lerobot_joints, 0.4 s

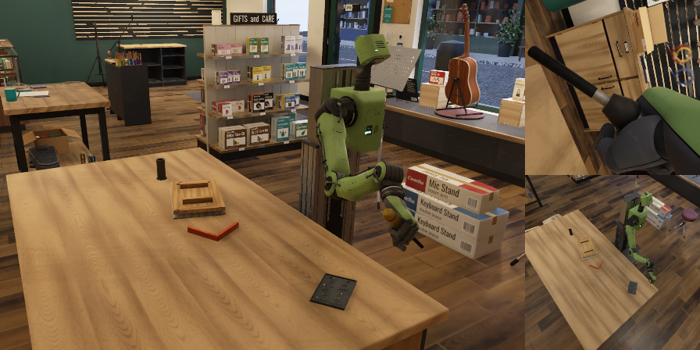R joints 46 24 75 -71 -30, 694 -445 152, 14 -62 -77, 99 14 7, 0, tips 35 63 103, 20 37 69, 6 36 68, -9 33 62. Torso joints 586. Base. Camera 1438 -1302 750, -80 49 -34, 51 86 1
{"j1.pos": 46.2, "j2.pos": 24.4, "j3.pos": 75.4, "j4.pos": -71.2, "j5.pos": -30.0, "grip.pos": 0, "thumb_x.pos": 35.5, "thumb_y.pos": 63.3, "thumb_z.pos": 102.9, "index_x.pos": 19.9, "index_y.pos": 36.9, "index_z.pos": 68.8, "middle_x.pos": 5.8, "middle_y.pos": 36.0, "middle_z.pos": 68.5, "ring_x.pos": -9.4, "ring_y.pos": 33.1, "ring_z.pos": 62.2, "t1.pos": 585.9, "forward.pos": 0.0, "left.pos": 0.0, "turn_left.pos": 0.0}

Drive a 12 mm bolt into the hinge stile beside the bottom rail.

{"j1.pos": 48.1, "j2.pos": 24.0, "j3.pos": 71.8, "j4.pos": -74.4, "j5.pos": -47.1, "grip.pos": 0, "thumb_x.pos": 34.7, "thumb_y.pos": 65.4, "thumb_z.pos": 101.7, "index_x.pos": 21.8, "index_y.pos": 46.8, "index_z.pos": 57.7, "middle_x.pos": 5.5, "middle_y.pos": 43.0, "middle_z.pos": 58.5, "ring_x.pos": -9.9, "ring_y.pos": 41.2, "ring_z.pos": 55.3, "t1.pos": 586.0, "forward.pos": 0.1, "left.pos": 0.0, "turn_left.pos": 0.0}
